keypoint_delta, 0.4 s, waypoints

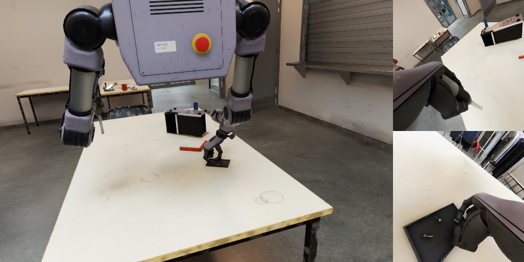R 45 590 1191, 3 100 -2, -99 3 -16, 4, tips 15 33 109, 22 60 110, 5 44 74, -11 40 66, -27 38 59. L -470 226 1117, 0 100 0, 20 0 -98, 25, tips 15 -20 124, 22 -61 125, 5 -59 125, -12 -43 56, -28 -40 51. Base. Camera 591, -2 33 94, 100 7 0

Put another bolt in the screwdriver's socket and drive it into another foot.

R500502499497500500506500502t500503500i499496500m500500500r500500500l500500500 L500499500497500514502500486t505459484i498521491m500518491r500500500l500500500
